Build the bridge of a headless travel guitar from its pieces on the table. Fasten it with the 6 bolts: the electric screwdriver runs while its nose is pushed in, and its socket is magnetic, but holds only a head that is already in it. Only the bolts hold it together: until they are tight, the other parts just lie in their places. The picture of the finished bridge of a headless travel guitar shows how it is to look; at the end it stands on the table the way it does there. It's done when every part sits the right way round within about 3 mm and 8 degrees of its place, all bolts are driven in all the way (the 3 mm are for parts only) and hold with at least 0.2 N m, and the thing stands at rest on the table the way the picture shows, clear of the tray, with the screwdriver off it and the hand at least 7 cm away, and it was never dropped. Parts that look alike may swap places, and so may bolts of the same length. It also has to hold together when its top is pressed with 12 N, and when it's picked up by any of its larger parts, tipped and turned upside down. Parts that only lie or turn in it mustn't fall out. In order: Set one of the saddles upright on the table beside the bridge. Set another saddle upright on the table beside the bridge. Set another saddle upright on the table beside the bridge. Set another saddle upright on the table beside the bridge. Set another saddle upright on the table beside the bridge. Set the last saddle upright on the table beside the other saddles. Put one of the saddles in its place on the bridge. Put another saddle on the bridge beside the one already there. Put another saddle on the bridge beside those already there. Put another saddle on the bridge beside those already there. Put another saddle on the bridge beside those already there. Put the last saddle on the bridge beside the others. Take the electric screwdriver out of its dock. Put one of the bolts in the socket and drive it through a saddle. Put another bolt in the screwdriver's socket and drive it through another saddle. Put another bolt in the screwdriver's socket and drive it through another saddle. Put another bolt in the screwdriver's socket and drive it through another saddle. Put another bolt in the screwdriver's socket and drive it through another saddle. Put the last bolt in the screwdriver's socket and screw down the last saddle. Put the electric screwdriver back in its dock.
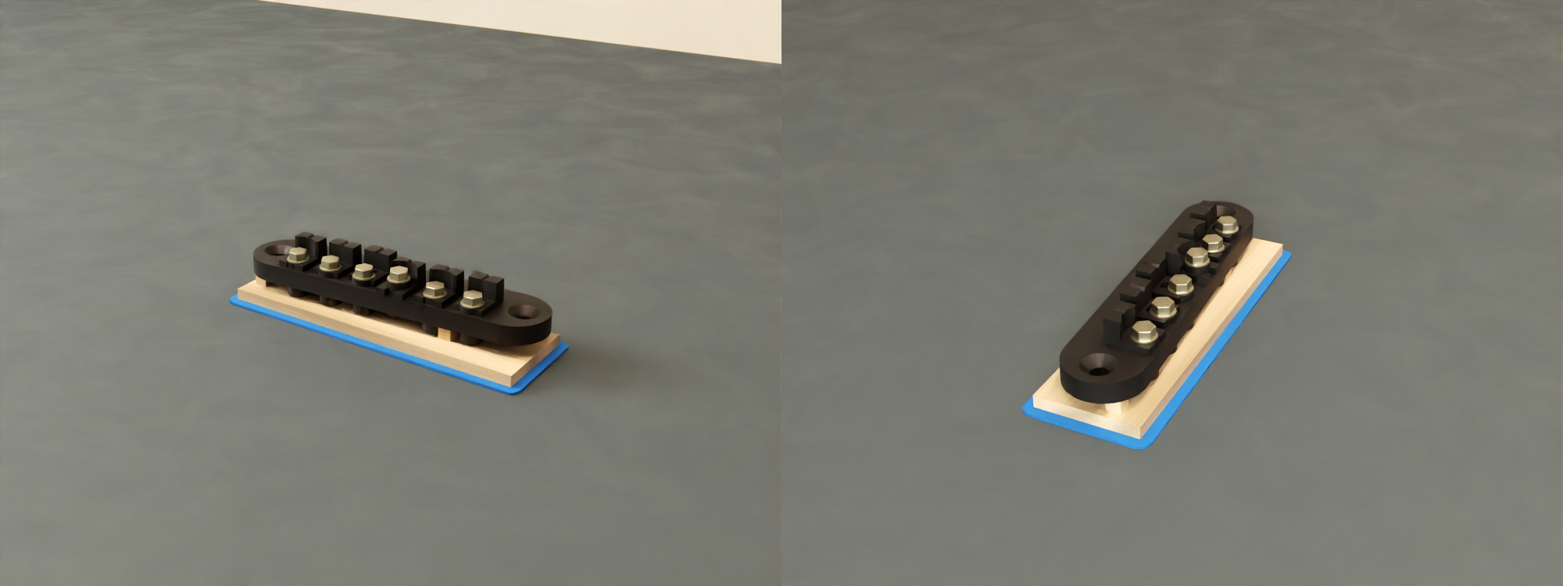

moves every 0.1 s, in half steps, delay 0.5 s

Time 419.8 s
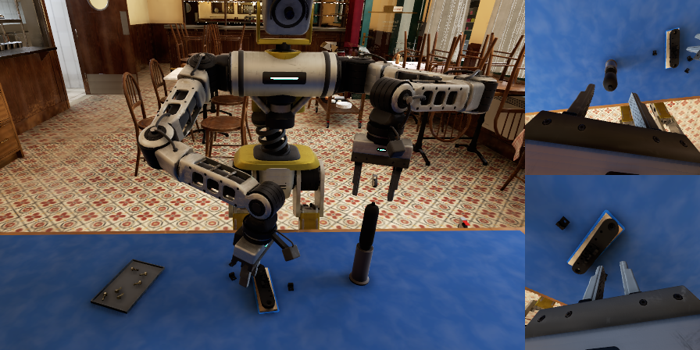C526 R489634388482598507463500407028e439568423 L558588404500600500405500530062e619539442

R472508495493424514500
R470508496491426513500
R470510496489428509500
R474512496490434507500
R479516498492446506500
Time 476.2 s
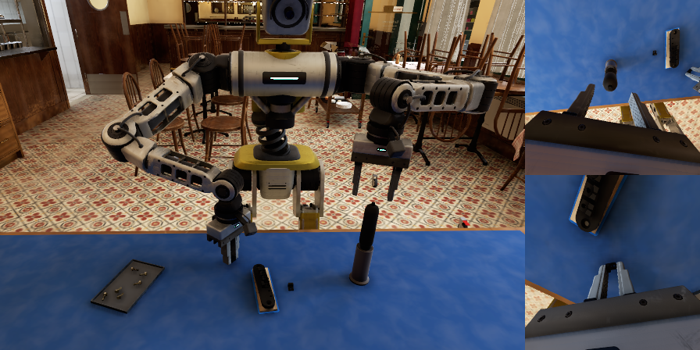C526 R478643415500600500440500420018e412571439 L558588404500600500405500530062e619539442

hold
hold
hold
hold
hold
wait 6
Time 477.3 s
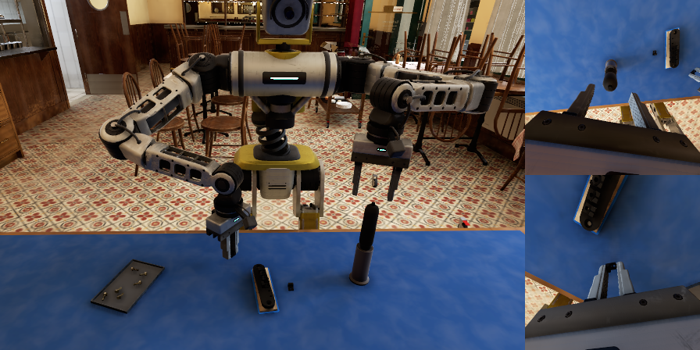C526 R478639415500600500440500420018e411570439 L558588404500600500405500530062e619539442

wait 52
R502498499500498500500
R503492497500494500500
R508488490500480500500
R515486484500462500500
R520486477500444500500
R523488469500428500500
R526492466500420500500
R529494467500418500500
R529494467500418500500
R528496465499418498500
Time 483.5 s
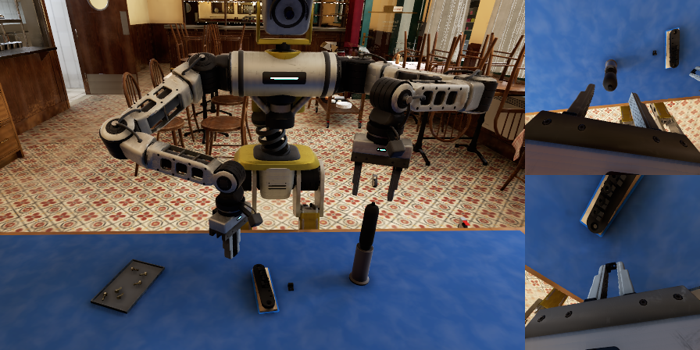C526 R480637413500600500453500412018e413568436 L558588404500600500405500530062e619539442

R528498465499418498500
R526498466500418500500
R528498465500418500500
R529500467500418500500
R529502467500418500500
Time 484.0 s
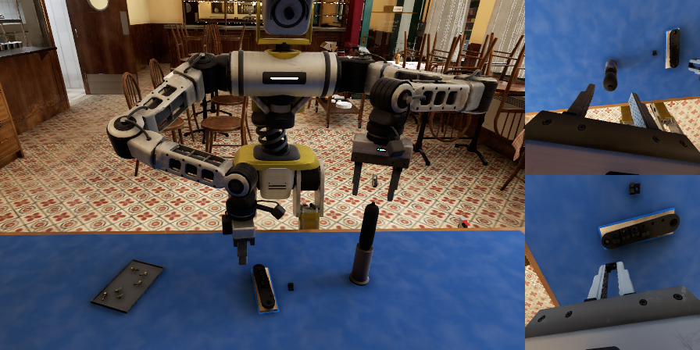C526 R487635405500600500523500403018e421565429 L558588404500600500405500530062e619539442

R527504468500418500500
R525508469497422499500
R522510470499430498500
R516512477500446500500
R513516485500464500500
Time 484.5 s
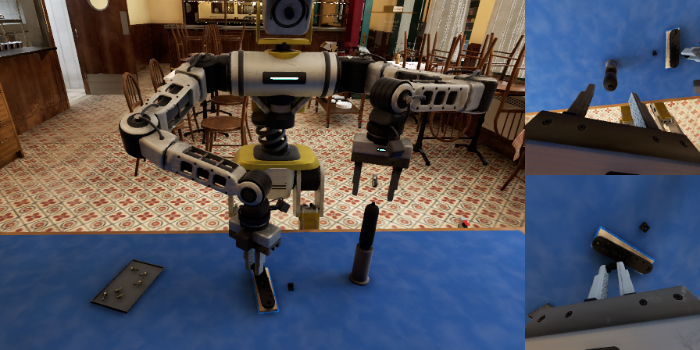C526 R494634395500600500584500446018e430562423 L558588404500600500405500530062e619539442

R508518494500480500500
R504518498
R499516498
R500510500
R500504500
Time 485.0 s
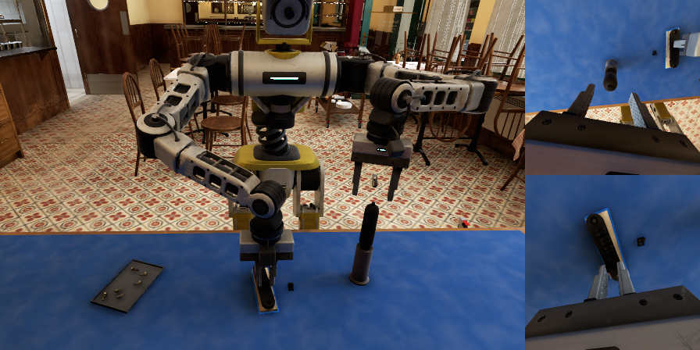C526 R501637387500600500600500510018e440561420 L558588404500600500405500530062e619539442

hold
hold
hold
hold
hold
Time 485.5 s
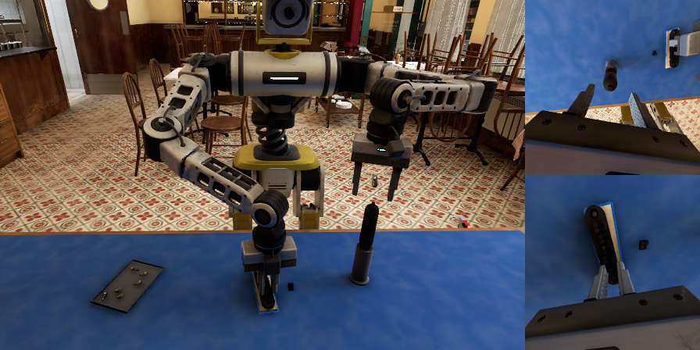C526 R502641386500600500598500518018e442563420 L558588404500600500405500530062e619539442

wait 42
R502502499
R501506497
R501508497
R500508500
R500500500
hold
hold
hold
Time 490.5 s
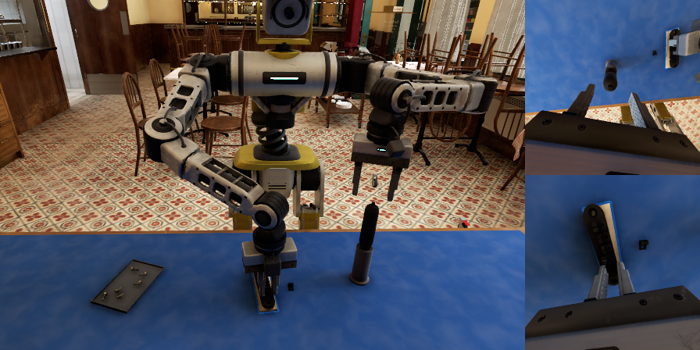C526 R502642386500600500598500518018e443563421 L558588404500600500405500530062e619539442

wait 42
R498498501501500502500
hold
hold
R500502500
hold
R498502501
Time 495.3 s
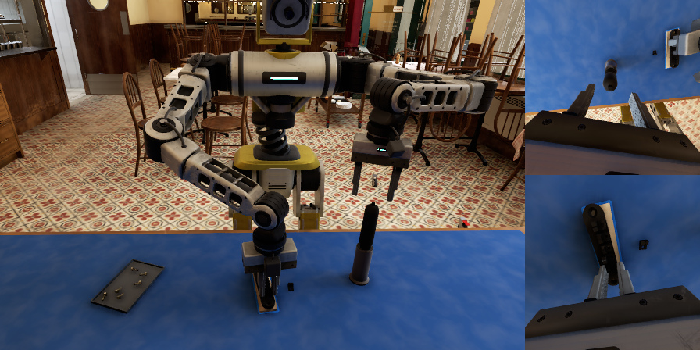C526 R502642386500600500598500518018e443563421 L558588404500600500405500530062e619539442

hold
hold
hold
hold
hold
hold
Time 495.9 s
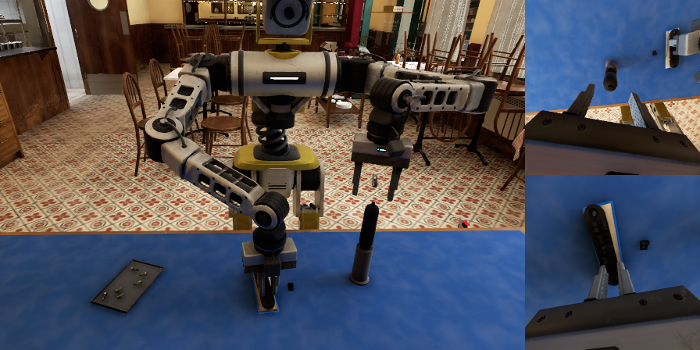C526 R501642386500600501598500518018e443563420 L558588404500600500405500530062e619539442

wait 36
R500500500
R502498499499498498500
hold
hold
R500500500
hold
R500502500
hold
hold
hold
hold
hold
hold
hold
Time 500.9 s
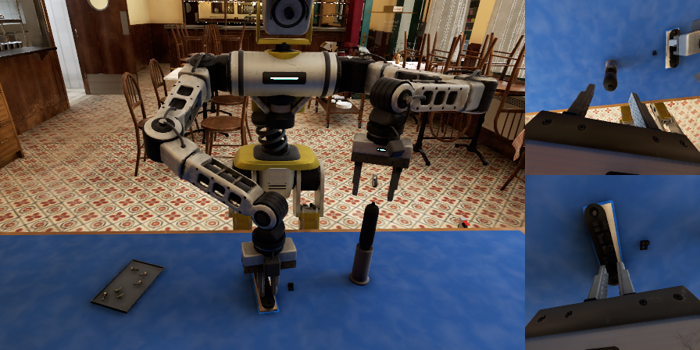C526 R502642386500600500598500519018e443563421 L558588404500600500405500530062e619539442

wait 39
R500500500500500500505
hold
hold
R500496500
R500490500
R501480502
R501472502500502500504
R506470504500510500500
R512476508500522500500
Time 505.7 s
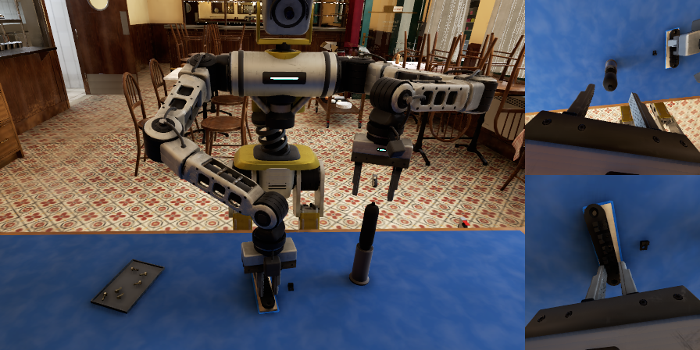C526 R502642386500600500598500519022e443563421 L558588404500600500405500530062e619539442

R521488512500540500500
R529500515500558500500
R530508517500572500500
R525512517500578500500
R520512515500582500500
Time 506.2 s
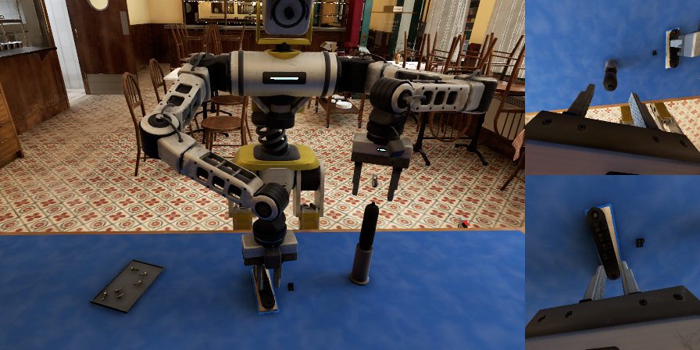C526 R502636387500600500599499516027e441560420 L558588404500600500405500530062e619539442

R518512511500582500500
R516512510500582500500
R515510509500582500500
R515510509500580500500
R515512509500576500500
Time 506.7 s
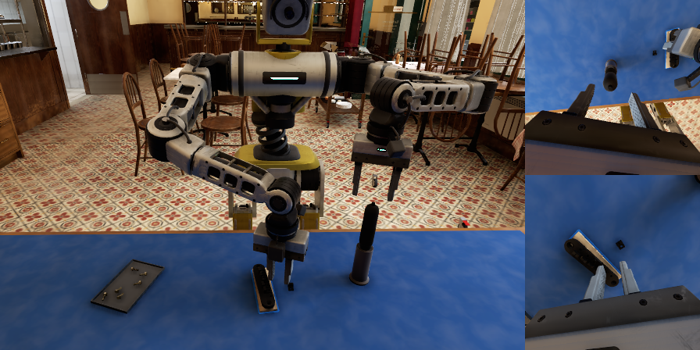C526 R509636391500600500592500462027e445563420 L558588404500600500405500530062e619539442

R511514506500562500500
R506516504500546500500
R503516503500528500500
R501514502
R500508500
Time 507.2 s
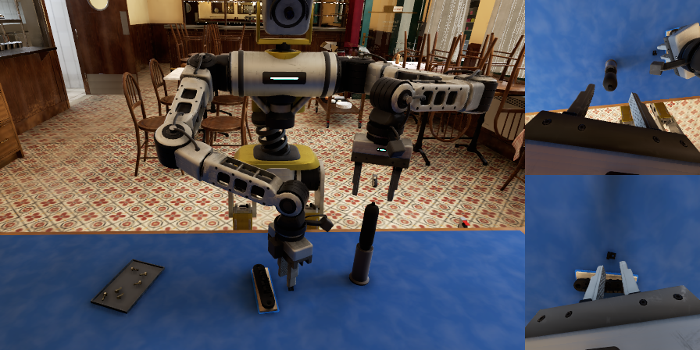C526 R513639393500600500540500408027e449567421 L558588404500600500405500530062e619539442

hold
hold
hold
hold
hold
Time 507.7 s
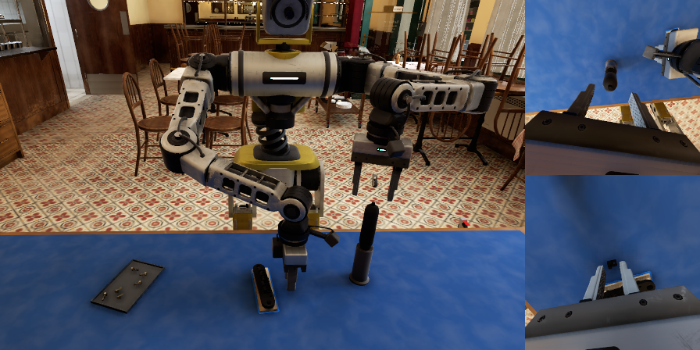C526 R515643395500600500504500400027e451571423 L558588404500600500405500530062e619539442

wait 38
R500502500
R498506501
R498510501500502500500
R498510501
R500510500
R500510500
R500510500
R498510501
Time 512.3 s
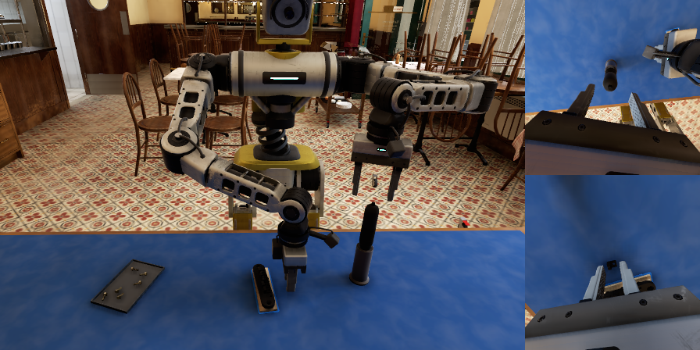C526 R515644395500600500505500400027e451571423 L558588404500600500405500530062e619539442

R498508501
R500500500
hold
hold
hold
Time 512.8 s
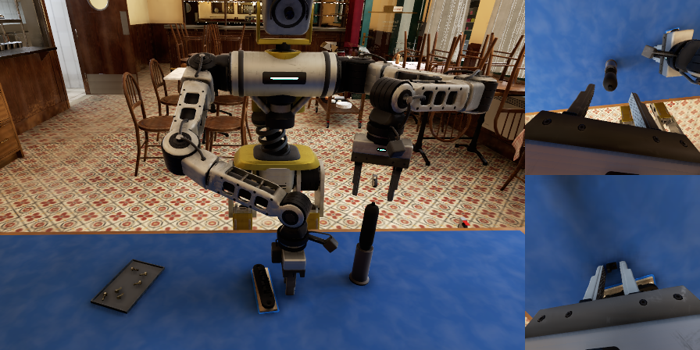C526 R515646395500600500504500400027e451572423 L558588404500600500405500530062e619539442

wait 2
R500500500500500500497
hold
R500500500500500500497
hold
R500500500500500500497
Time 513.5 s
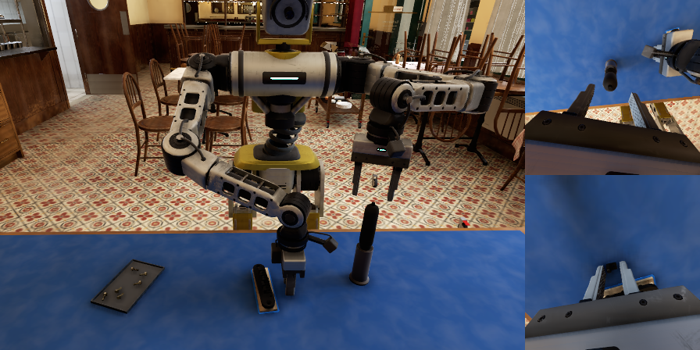C526 R515646394500600500504500400027e451572423 L558588404500600500405500530062e619539442

hold
R500500500500500500497
hold
R500500500500500500497
hold
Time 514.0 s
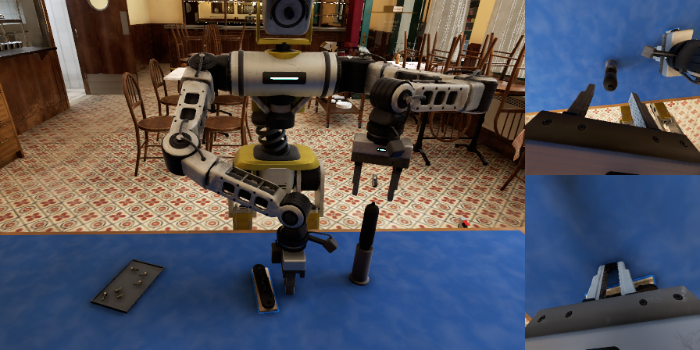C526 R515646394500600500504500400017e451572423 L558588404500600500405500530062e619539442

R500498500
R500492500
R500482500
R498474501
R498472501
R500474500
R500480500
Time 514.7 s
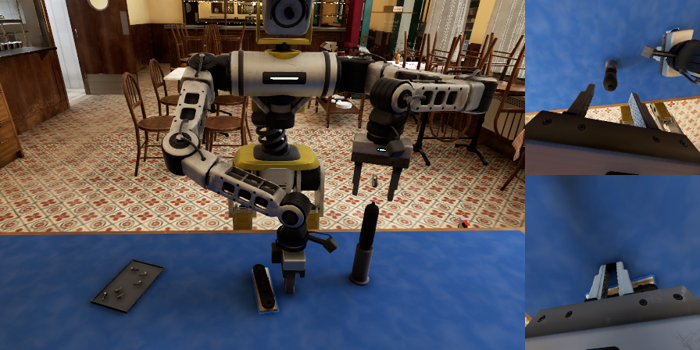C526 R515646395500600500504500400016e451572423 L558588404500600500405500530062e619539442

R500490500
hold
hold
hold
hold
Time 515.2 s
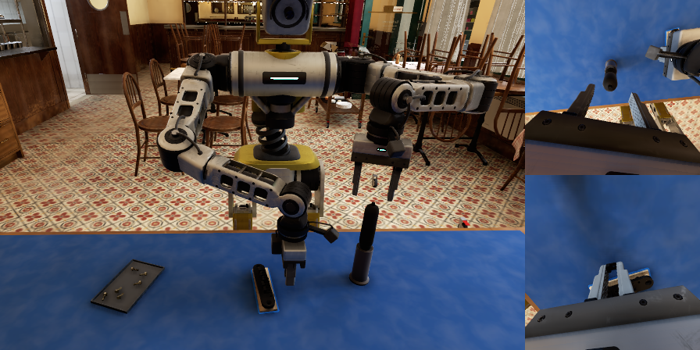C526 R514640395500600500504500400016e450569422 L558588404500600500405500530062e619539442

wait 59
R499498498
R497494497500496500500
R492490493500488500500
R487488486500472500500
R480486481500456500500
R477490478500438500500
R476492476500426500500
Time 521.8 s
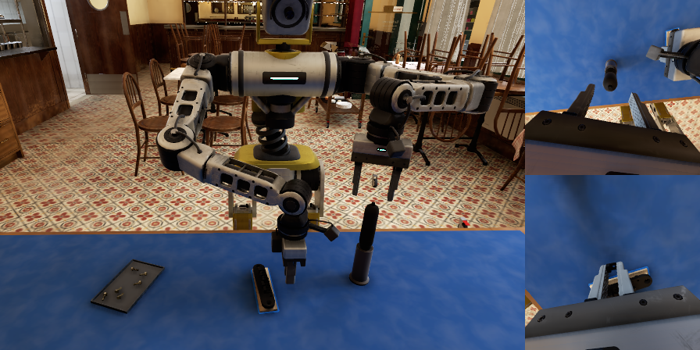C526 R514639394500600500504500400016e449569422 L558588404500600500405500530062e619539442

R479496479500422500500
R483498482500420500500
R484498483500420500500
R484500483500420500500
R486502484500420500500
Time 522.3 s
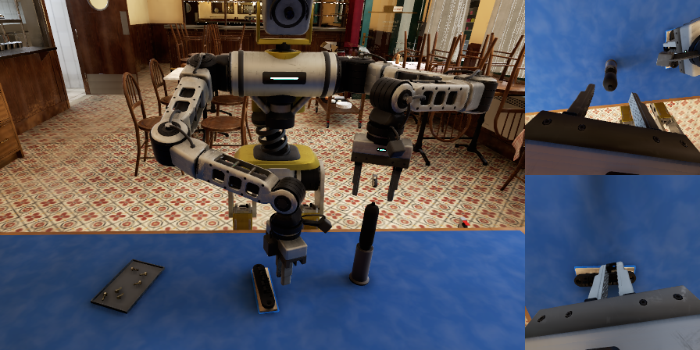C526 R510636390500600500543500410016e447565421 L558588404500600500405500530062e619539442

R490502487500420500500
R491504489500428500500
R491508491500440500500
R495514494500458500500
R498516496500476500500
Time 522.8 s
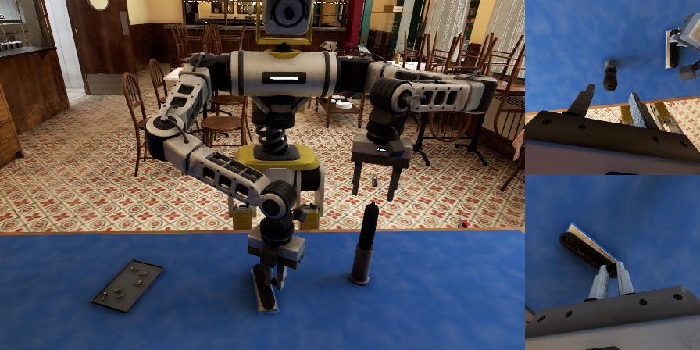C526 R505635385500600500593500463016e444562420 L558588404500600500405500530062e619539442

R502518499500490500500
R502518499
R500514500
R500508500500500500500
hold
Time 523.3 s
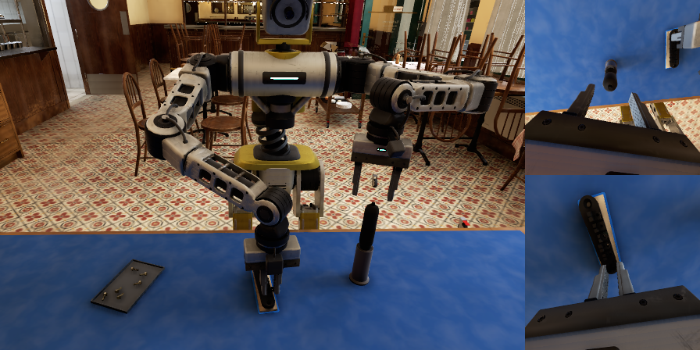C526 R503638382500600500599500516016e445561419 L558588404500600500405500530062e619539442

hold
hold
hold
hold
hold
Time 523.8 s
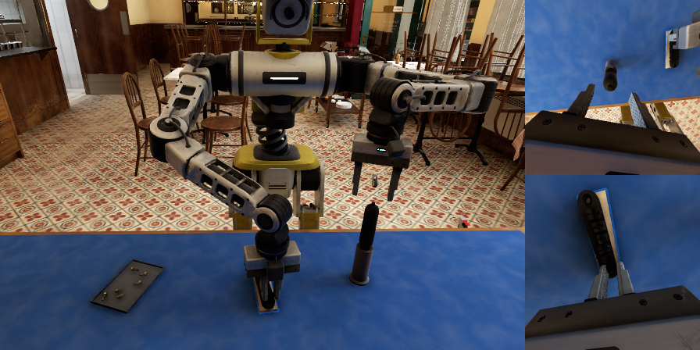C526 R503641382500600500598499518016e446563420 L558588404500600500405500530062e619539442

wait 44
R498502501
R498506501
R498508501500498500500
R498508501
R500500500500500500500
hold
hold
hold
hold
hold
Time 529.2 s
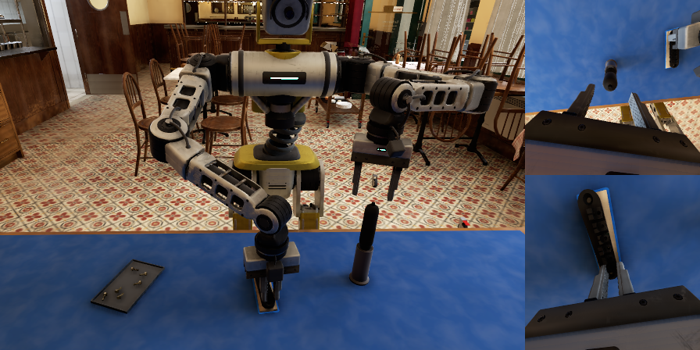C526 R503642382500600500598500519016e446563420 L558588404500600500405500530062e619539442

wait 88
R500500500500500500515
R500500500500500500505
R500500500500500500497
R500496500500500500497
R500488500
R500478500
R498470501500502500500
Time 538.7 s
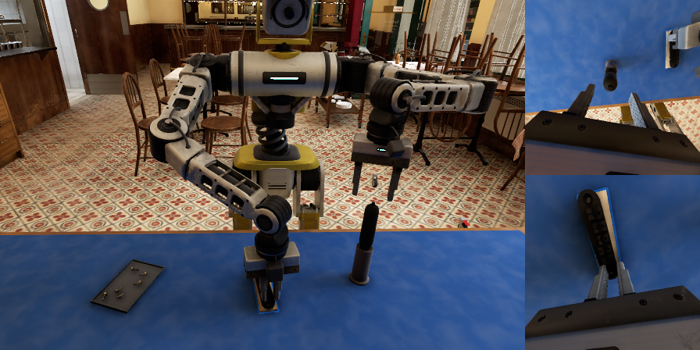C526 R503642382501600500598499519031e446563420 L558588404500600500405500530062e619539442

R486464504500510500500
R470460507500522500497
R445464510500540500500
R423468514503556501497
R406472517503566501500
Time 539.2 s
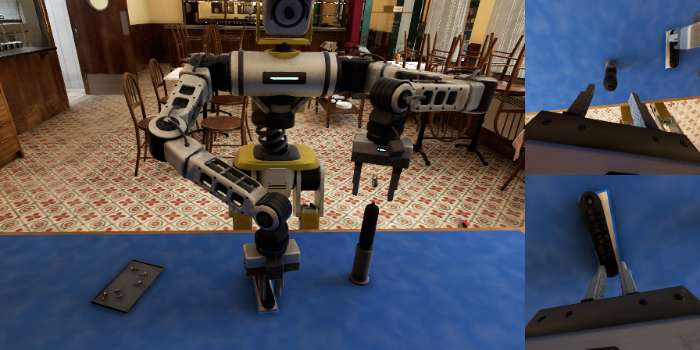C526 R503639382500600500598500519023e445562420 L558588404500600500405500530062e619539442

R400474517500572500497
R398480518500574500500
R398482518500574500500
R398484518502576499500
R398484518502576499500
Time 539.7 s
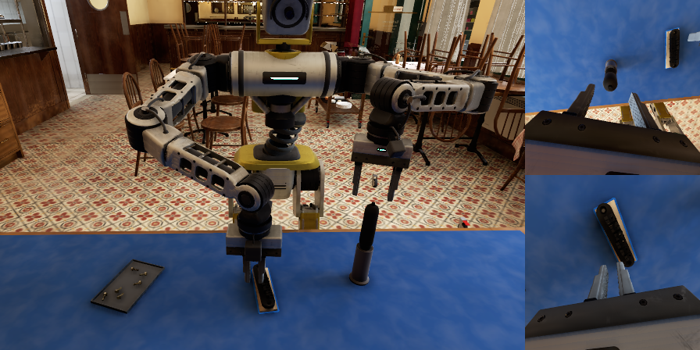C526 R491630385500600500599500490017e432557421 L558588404500600500405500530062e619539442

R397490521501576502500
R395494522501574502503
R395498520500574500500
R396502519500576500497
R399502520500576500500
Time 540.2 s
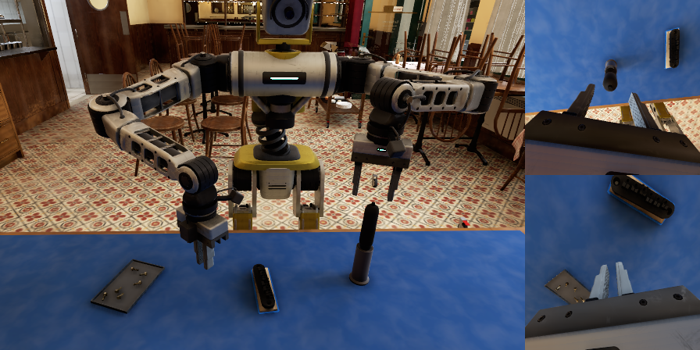C526 R464624389501600500570499429014e409553433 L558588404500600500405500530062e619539442

R401504519500572500500
R414510515501562502500
R433514511503550501500
R459514506500532500500
R478512501500516500500
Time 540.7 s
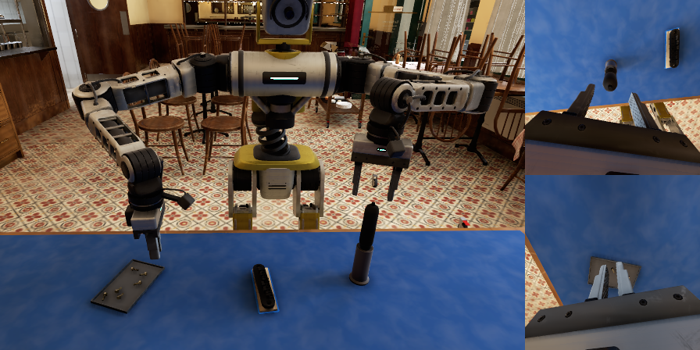C526 R436622395501600500506500400013e393550451 L558588404500600500405500530062e619539442

R493508499
hold
hold
hold
hold
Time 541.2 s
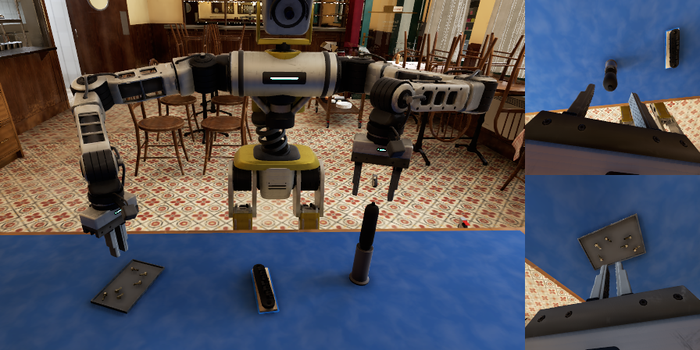C526 R416625398501600500455500411013e387548461 L558588404500600500405500530062e619539442

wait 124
L500504500
L502512499
L503524497500500500482
L505538496
L505550496
L503558497
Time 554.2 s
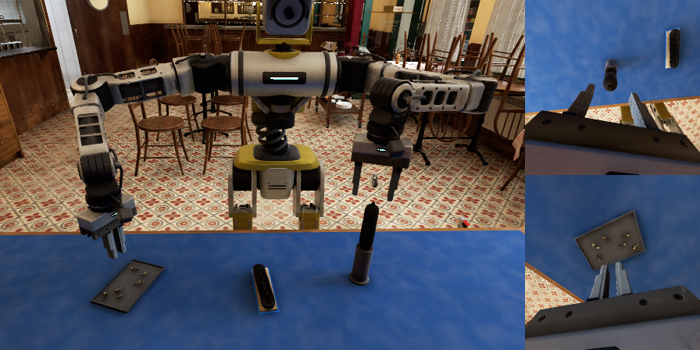C526 R415626398500600500453501412013e387548461 L558588404500600500405500530062e619539442

L501556497
L500548500
L500536500
L499522498
L499512498
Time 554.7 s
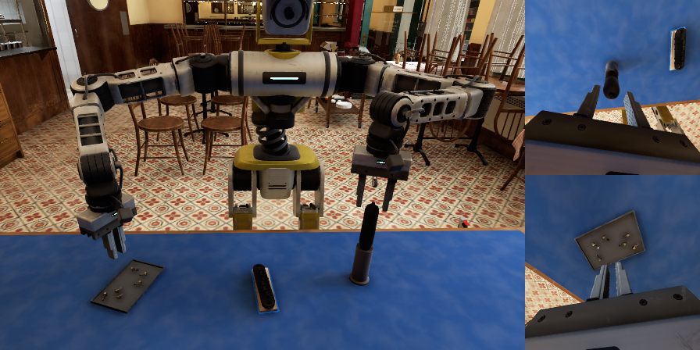C526 R415626398500600500453501412013e387548461 L559596403500600500405500530044e619543442

L500506500
hold
L500500500500500500460
L500500500500500500460
L500500500500500500461
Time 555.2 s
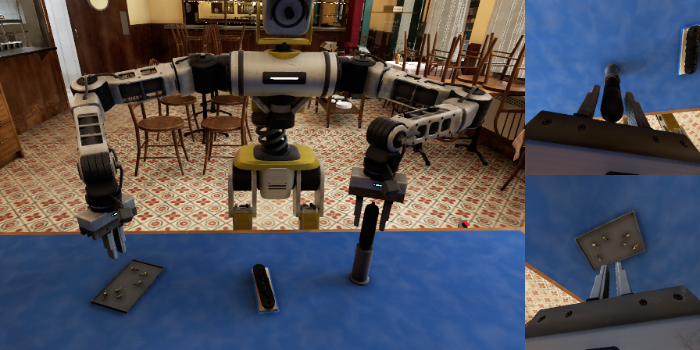C526 R415626398500600500453501412013e387548461 L559608403500600500405500530044e619548442

hold
hold
hold
hold
hold
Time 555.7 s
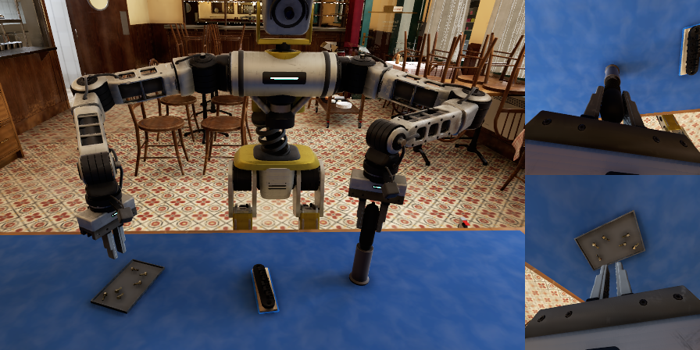C526 R415626398500600500453501412013e387548461 L559608403500600500405500530031e619548442

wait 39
L500494500
L501488502
L500476500
L500464500
L500450500
L500436500
L500426500e500464496
Re499494498 L497420499
L497422499
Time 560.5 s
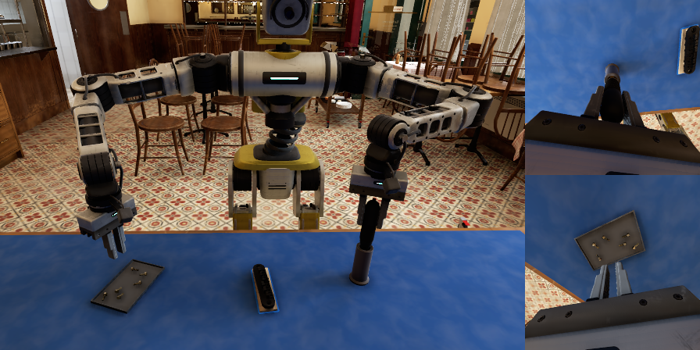C526 R415626398500600500453501412013e387548461 L559605403500600500405500530031e619548442

L499428498
R501504502500500500500 L501448502
L500464500
L500480500
hold
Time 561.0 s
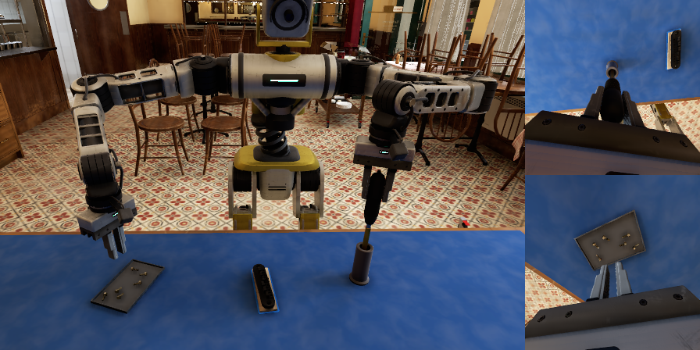C526 R415625398500600500453501411013e387549461 L558586403500600500405500530031e619540442

hold
hold
hold
hold
hold
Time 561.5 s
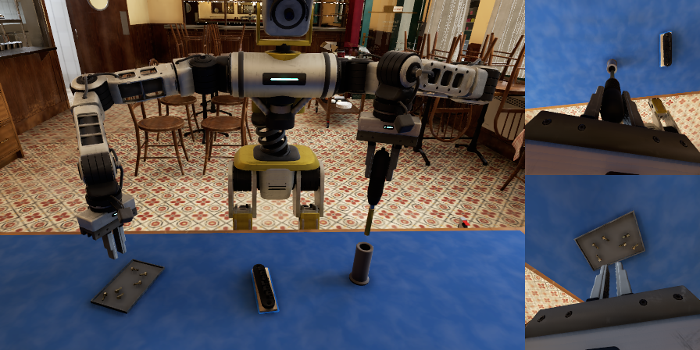C526 R415626398500600500453500412013e387548461 L559576403500600500405500530031e619534441

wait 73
R501502502500496500500 L498498501500502500500
R507510506500486500500 L494494501500506500500
R513522509500472500497 L484488503500514500500
R519536513500454500507 L465484510500528500500
R523548516500444500500 L441484516500542500500
R525552515500448500500 L421488519500552500500
R520546511500460500500 L408492520500556500500
R511534506500476500500 L404496522500552500500
